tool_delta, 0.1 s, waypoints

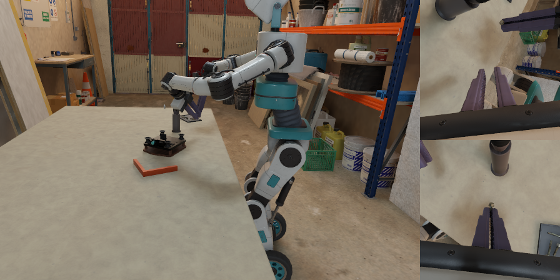R -50 414 1627, -23 93 -29, -52 13 85, 4. L -51 375 1477, 44 69 57, 40 -72 57, 19. Base. Camera 491, 1 32 95, 100 -4 0

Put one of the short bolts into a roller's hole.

R526419509508521468497 L500500500500500500500 B500500500
